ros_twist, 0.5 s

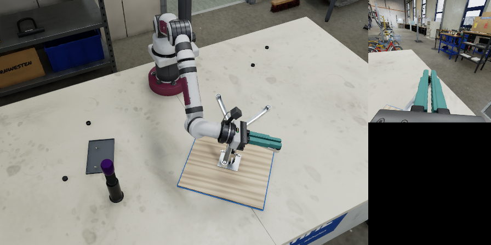R 606 90 220, 51 84 -20, 85 -52 0, 5. Camera 1041 -421 1014, -59 28 -75, 43 90 0

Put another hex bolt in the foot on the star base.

twist: {linear: {x: -0.001, y: -0.001, z: -0.007}, angular: {x: 0.00, y: 0.00, z: 0.00}}
gripper: {position: 0.000}
